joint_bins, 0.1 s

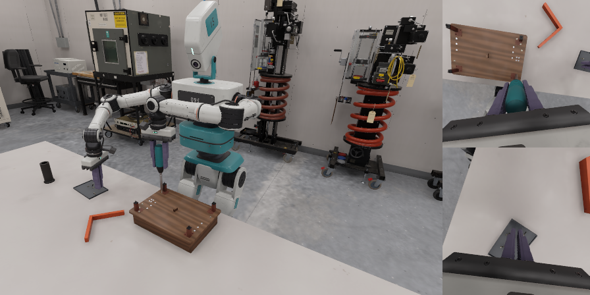R joints 73 57 -89 94 -104 78 -71, 474 -336 35, 2 -5 -100, 94 33 0, 7. L joints 97 12 -90 99 -84 91 102, 393 -12 205, 2 0 -100, 26 -97 1, 37. Torso joints 357. Base. Camera 1070 628 687, -81 -42 -40, -48 88 4

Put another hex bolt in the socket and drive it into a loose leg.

128 128 128 128 128 128 128 17 128 128 128 129 128 128 129 0 128 128 128 128
